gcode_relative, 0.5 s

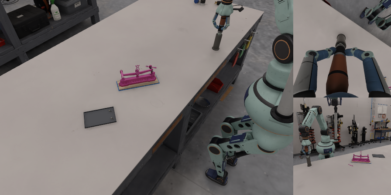R 371 -303 155, -2 -1 -100, 1 100 -1, 22, tips 0 -25 145, 14 7 142, -14 7 142. Base. Camera -11 951 836, 42 -55 -73, -80 -60 -1

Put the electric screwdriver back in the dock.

G91 G1 X-0.5 Y-0.5 Z-6.8 A0.0 B0.0 C0.0 S6.9
M100 (thumb) 0.0 -2.4 2.4
M100 (index) -1.0 4.0 2.0
M100 (middle) 0.0 5.1 2.0
